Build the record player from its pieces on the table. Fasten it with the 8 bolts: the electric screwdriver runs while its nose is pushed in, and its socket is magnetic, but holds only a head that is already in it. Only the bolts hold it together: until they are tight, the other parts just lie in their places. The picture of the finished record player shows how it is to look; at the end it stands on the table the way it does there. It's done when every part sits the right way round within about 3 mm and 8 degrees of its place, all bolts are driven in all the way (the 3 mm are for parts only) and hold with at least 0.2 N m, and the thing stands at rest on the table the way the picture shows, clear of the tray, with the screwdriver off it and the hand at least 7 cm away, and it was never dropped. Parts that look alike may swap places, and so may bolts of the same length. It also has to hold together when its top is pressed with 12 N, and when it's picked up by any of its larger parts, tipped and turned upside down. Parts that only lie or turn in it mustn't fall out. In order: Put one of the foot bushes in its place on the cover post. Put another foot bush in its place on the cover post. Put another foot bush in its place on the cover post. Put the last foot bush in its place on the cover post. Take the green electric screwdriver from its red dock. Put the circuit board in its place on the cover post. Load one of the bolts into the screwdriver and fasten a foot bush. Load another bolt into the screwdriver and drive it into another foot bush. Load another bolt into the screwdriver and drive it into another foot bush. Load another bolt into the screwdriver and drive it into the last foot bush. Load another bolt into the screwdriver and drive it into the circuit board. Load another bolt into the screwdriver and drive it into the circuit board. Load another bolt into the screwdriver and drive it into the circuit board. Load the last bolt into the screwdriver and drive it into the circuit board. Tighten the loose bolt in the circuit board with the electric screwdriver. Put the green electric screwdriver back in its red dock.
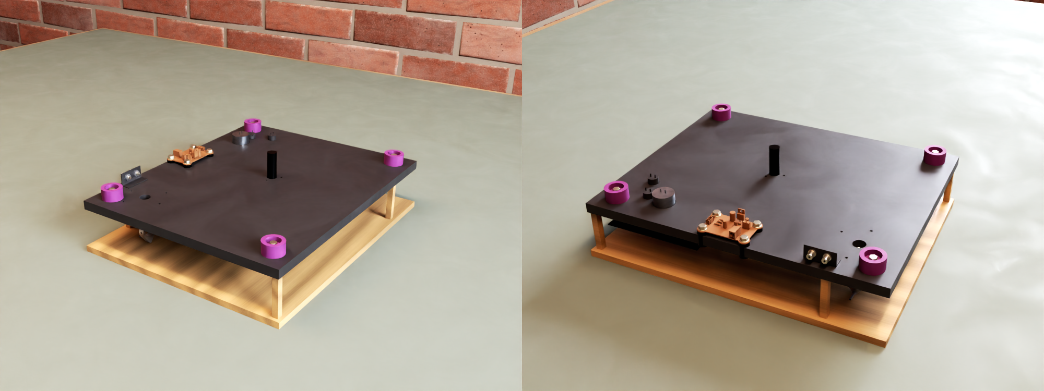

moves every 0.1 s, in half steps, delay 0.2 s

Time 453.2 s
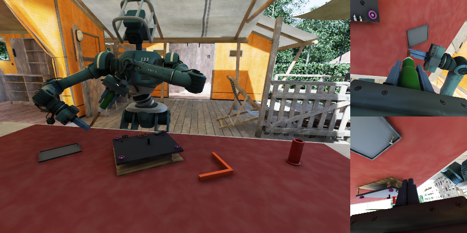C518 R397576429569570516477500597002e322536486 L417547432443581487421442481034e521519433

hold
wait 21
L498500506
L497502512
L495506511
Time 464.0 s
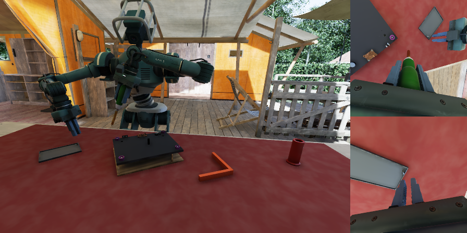C518 R382583425517599499528496596012e322528480 L439541430468595496419475553034e530508435

R489526498501516520500 L561490487489570474500
R496522500 L561490487491572473500e511478505
L563490488493570474500
L560496489495566475500
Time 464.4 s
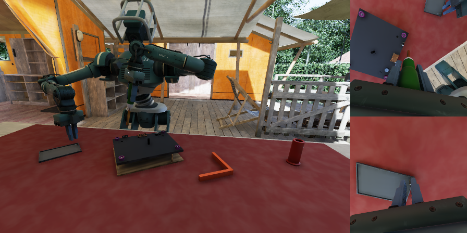C518 R380588425500600500541500591012e326530476 L452539428485599500453493588034e533504436

L551512488497556479500
L535520490498540484500e510490507
L518524495498522492500e508486505
L504516498
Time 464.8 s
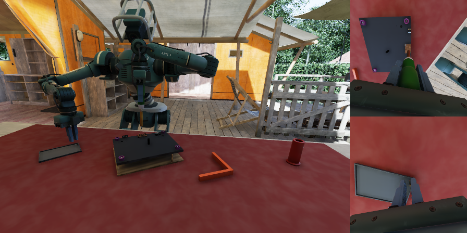C518 R380589425500600500540500592012e326530477 L463541425500600500491500600034e535502438

L500508500
hold
hold
hold
